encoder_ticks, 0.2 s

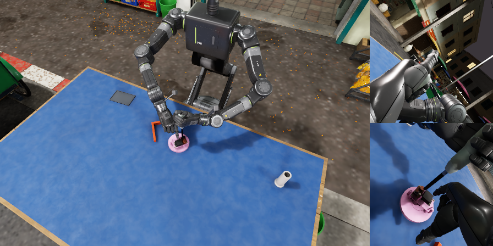R joints 80 12 -81 60 86 -48 -17, 618 44 86, 4 6 -100, 51 86 7, 69, tips 15 -10 124, 15 104 124, 6 43 74, -10 40 66, -21 39 59. L joints 67 37 -74 72 22 34 140, 615 57 270, -12 -97 23, -99 9 -14, 0, tips 68 -94 79, 21 -42 82, 6 -32 72, -11 -30 68, -28 -41 71. Torso joints 253. Base. Camera 1176 413 1065, -52 -27 -81, -45 89 -1
2957,2185,1126,2726,3022,1500,1853,69,15,-10,124,15,104,124,6,43,74,-10,40,66,-21,39,59,2807,2464,1205,2872,2303,2435,3641,0,68,-94,79,21,-42,82,6,-32,72,-11,-30,68,-28,-41,71,253,0,0,2048

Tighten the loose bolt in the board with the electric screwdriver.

2954,2185,1126,2726,3020,1503,1854,69,15,-10,124,15,104,124,6,43,74,-10,40,66,-21,39,59,2806,2464,1203,2872,2301,2435,3640,0,64,-96,80,21,-42,77,6,-34,66,-11,-32,63,-28,-41,70,253,0,0,2048
